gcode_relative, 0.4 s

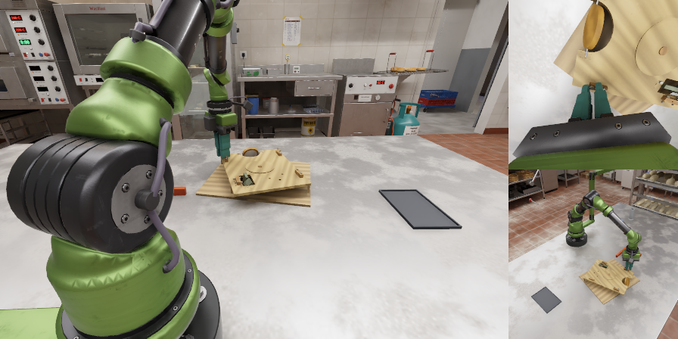R 496 -47 58, 1 0 -100, -79 -62 0, 11. Camera -174 -122 314, 90 -2 -43, -3 -100 -1

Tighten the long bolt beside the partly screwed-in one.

G91 G1 X0.0 Y0.0 Z0.0 A0.0 B0.0 C0.0 S8.2
